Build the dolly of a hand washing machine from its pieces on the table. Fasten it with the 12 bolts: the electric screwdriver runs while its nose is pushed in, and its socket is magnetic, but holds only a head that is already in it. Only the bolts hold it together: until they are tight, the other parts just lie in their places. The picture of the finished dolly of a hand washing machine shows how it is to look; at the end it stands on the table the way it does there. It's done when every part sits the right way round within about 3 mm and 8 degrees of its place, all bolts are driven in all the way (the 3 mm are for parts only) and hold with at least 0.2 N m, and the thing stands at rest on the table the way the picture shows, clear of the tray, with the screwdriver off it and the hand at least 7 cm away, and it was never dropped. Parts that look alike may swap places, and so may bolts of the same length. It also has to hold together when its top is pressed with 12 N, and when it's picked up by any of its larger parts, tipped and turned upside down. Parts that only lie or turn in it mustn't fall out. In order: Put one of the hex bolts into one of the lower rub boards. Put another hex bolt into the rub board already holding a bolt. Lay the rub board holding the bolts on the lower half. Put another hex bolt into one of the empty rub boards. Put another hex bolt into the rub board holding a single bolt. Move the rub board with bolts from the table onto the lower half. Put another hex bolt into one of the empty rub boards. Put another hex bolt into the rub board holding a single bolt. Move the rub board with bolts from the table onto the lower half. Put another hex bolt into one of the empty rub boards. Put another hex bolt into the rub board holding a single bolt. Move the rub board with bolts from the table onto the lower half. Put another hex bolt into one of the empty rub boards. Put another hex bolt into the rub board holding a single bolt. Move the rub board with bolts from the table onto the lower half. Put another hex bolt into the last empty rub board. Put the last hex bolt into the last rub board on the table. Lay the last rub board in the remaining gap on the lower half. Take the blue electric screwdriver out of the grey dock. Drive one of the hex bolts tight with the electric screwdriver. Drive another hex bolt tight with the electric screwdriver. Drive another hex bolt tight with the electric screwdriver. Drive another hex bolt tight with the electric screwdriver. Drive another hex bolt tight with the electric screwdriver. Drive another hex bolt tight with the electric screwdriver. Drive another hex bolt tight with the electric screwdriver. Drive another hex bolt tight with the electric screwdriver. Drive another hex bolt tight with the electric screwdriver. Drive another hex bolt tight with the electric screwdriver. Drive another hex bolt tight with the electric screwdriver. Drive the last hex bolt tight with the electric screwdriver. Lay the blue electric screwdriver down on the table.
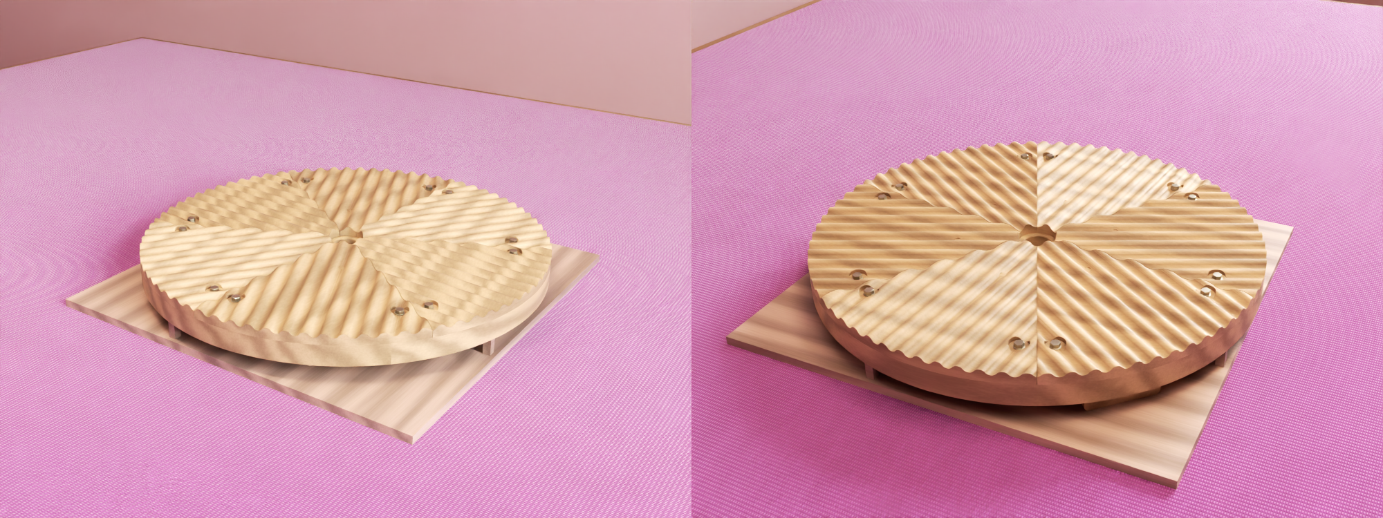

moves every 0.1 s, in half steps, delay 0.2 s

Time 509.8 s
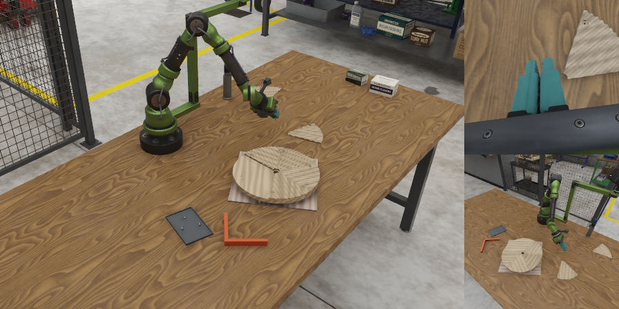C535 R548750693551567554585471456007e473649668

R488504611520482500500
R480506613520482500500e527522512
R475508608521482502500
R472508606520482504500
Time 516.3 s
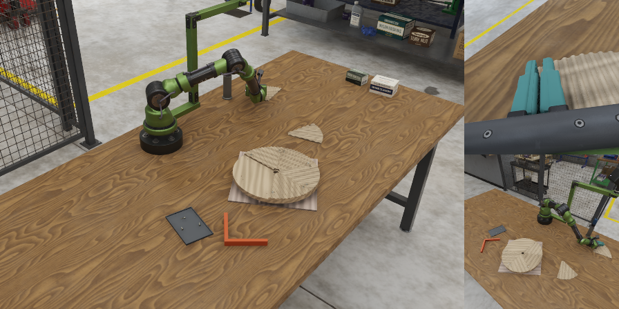C535 R530763779500528596600500500007e503689680

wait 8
R500502500
hold
hold
R498500490
R495500480
R495500476
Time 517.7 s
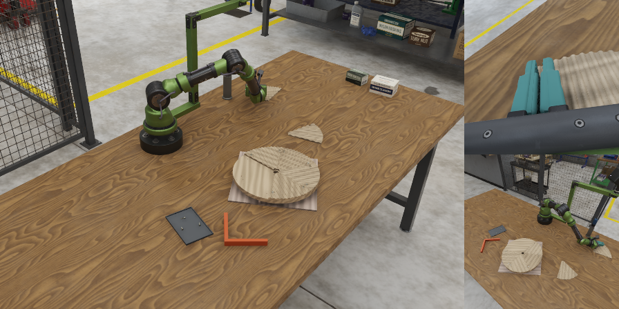C535 R530764779500528596600500500007e503689680

R495500474
R495500474
R493500475
R493500475
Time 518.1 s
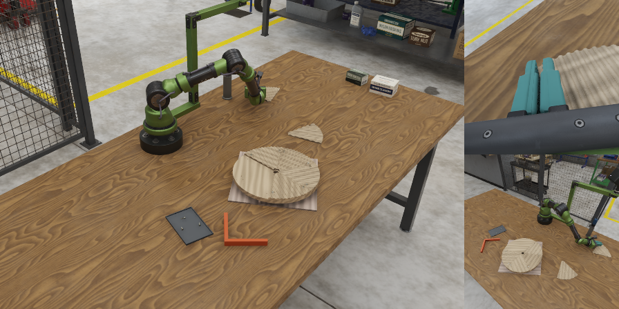C535 R529764774500528596600500500007e504687676

R493500475
R495502474
R493502475
R493500475
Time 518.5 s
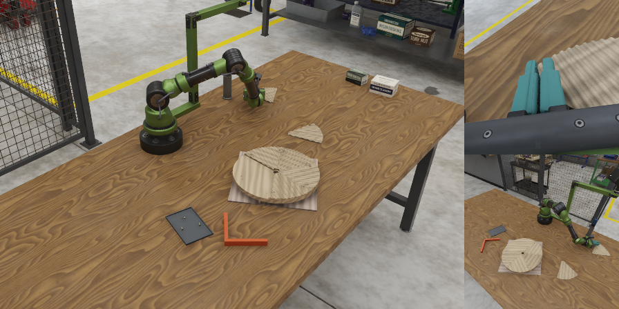C535 R527764768500528596600500500007e504685672

R495500474
R495500474
R495500474
R493500475
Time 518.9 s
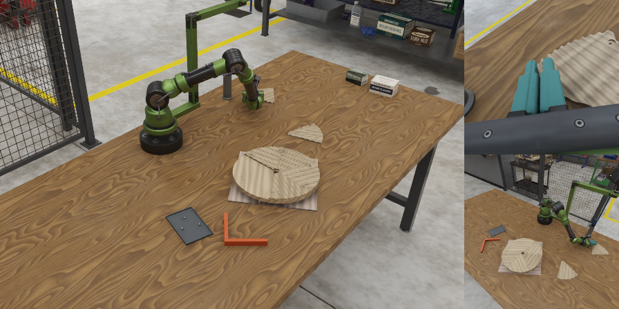C535 R526764762500528596600500500007e503684669

R493500475
R493500475
R493500475
R494500477
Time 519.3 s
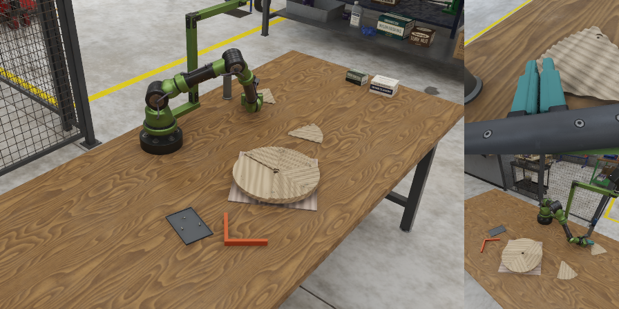C535 R524764757500528596600500500007e503682665

R494500478
R496500486
hold
hold
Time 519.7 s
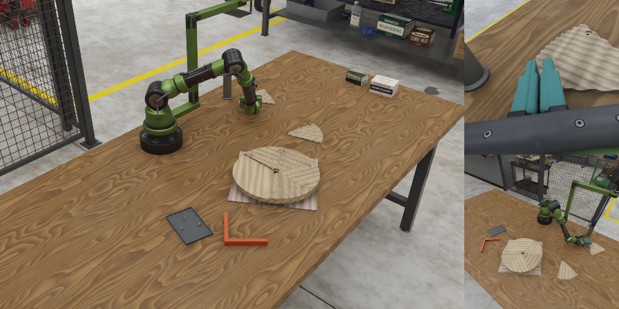C535 R523764752500528596600500500007e503681662

R500500500
hold
hold
R500500500500500500506
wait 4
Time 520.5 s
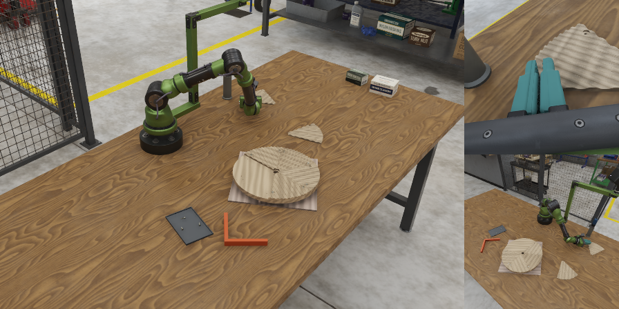C535 R523764752500528596600500500007e503681662

hold
hold
hold
hold
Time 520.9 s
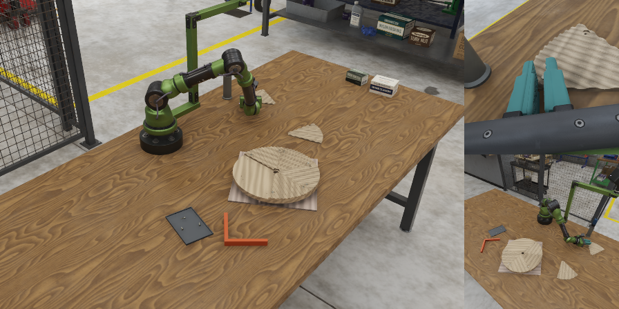C535 R523764752500528596600500500013e503681662

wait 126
R499494498
R500480496
R501470482498502501503
R499474450495504503500
R499484417492506502500
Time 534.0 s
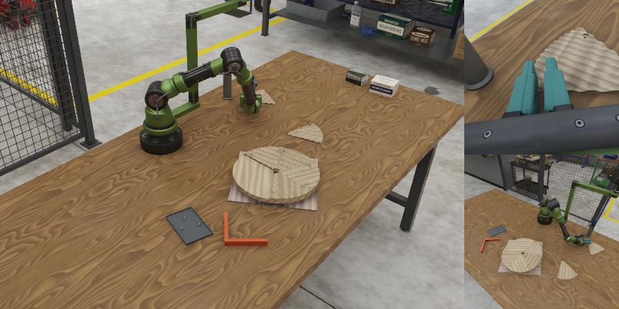C535 R523760750500528596600500500013e501677661

R500492401490508502500
R501494394488510503496
R501496392486510504500
R500496390486510504500
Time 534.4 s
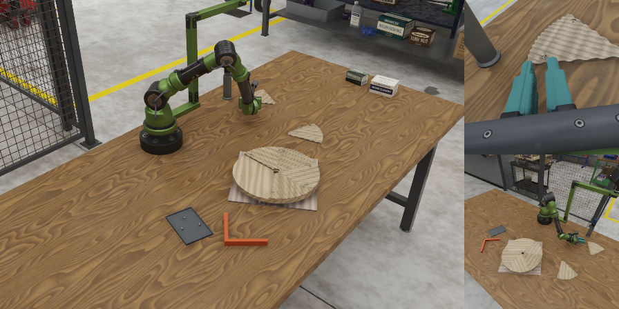C535 R523757730506535593600502493016e494668652

R498496391487510506500
R495498390485510507500
R492498391485512507500
R489498390484512508500
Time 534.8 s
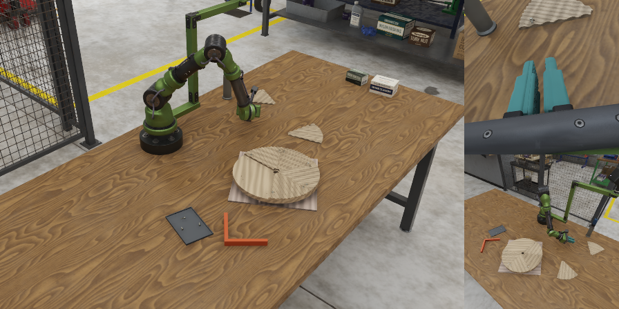C535 R522757707512545588599504485012e485660645

R487500391484514508500
R483502391484514508500
R480502390483514510500
R478502391483516510500
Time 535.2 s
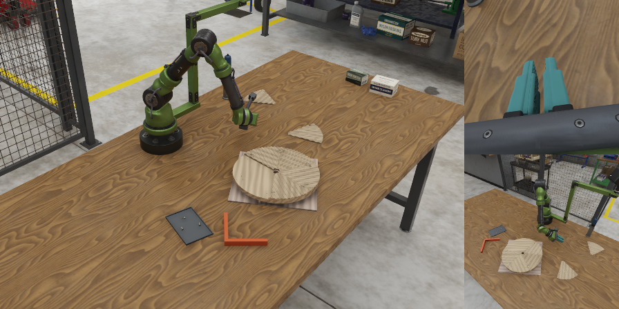C535 R519756683518556581596507474012e476654640

R476502390483516510500
R473502389482516513500
R471502390482518513500
R470504393482518513500
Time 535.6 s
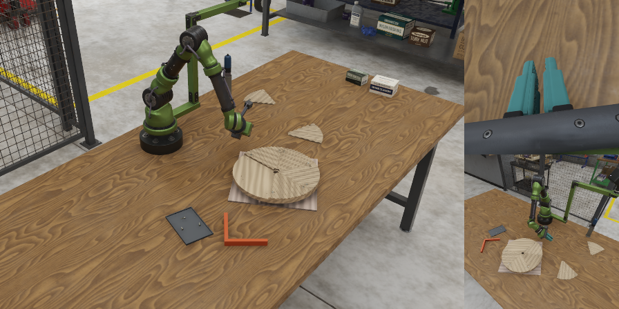C535 R513757659522567571592511461012e468650638

R468504392482518513500
R467504390482520513500
R463504391483522515500
R462504394483522515500
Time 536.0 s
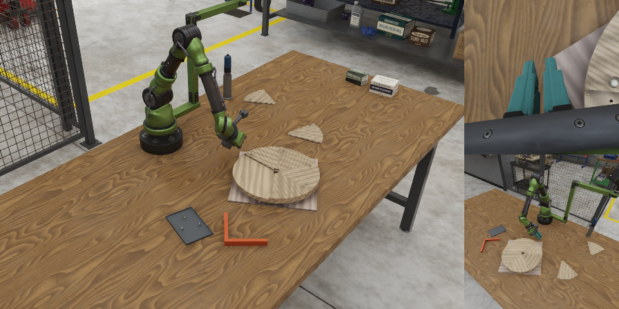C535 R506757636524578558584513447012e463648636

R460504395481522516500
R458504396481522516500
R456504395483524516500
R454504396483526516500
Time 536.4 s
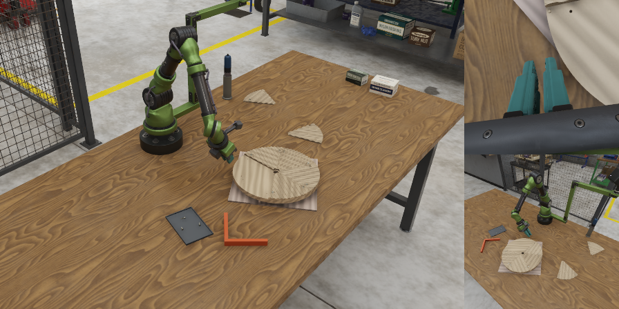C535 R497758613523587543572514432012e461648634

R452504397482526517500
R449504400482526517500
R448506401482526517500
R446506402482526517500
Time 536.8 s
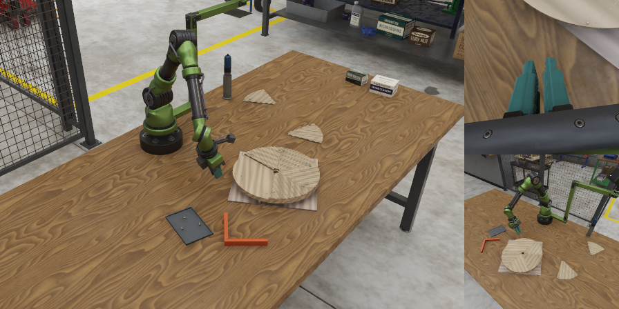C535 R487759591519594528556513418012e462650629

R442504403482528519500
R440504404482528519500
R438504405484528518500
R441504410484528518500
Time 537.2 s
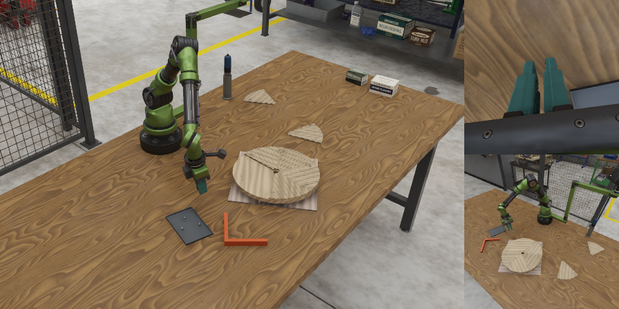C535 R474760570509599513536508407012e464655624

R449504422485524516500
R460504437488520512500
R470502454491514509500
R479502470494510507500
